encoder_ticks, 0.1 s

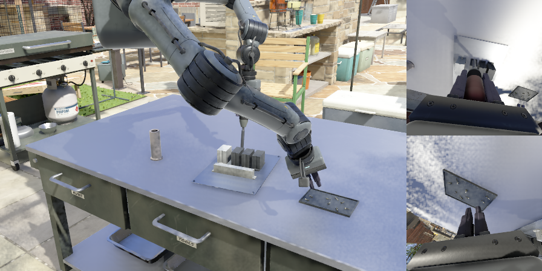R joints 44 51 -82 93 -25 -17 20, 502 -195 73, 41 39 -83, -91 11 -40, 9. L joints 85 39 -115 121 -60 -13 53, 328 138 178, -6 -13 -99, 91 -42 0, 34. Torso joints 527. Base. Camera 212 -1180 601, -2 93 -36, 100 1 -3
2548,2626,1111,3103,1766,1852,2273,9,3015,2489,739,3428,1363,1905,2654,34,527,0,0,2048

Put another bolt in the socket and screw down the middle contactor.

2561,2580,1152,3034,1677,1864,2442,10,3015,2490,740,3429,1363,1906,2654,10,527,0,0,2048
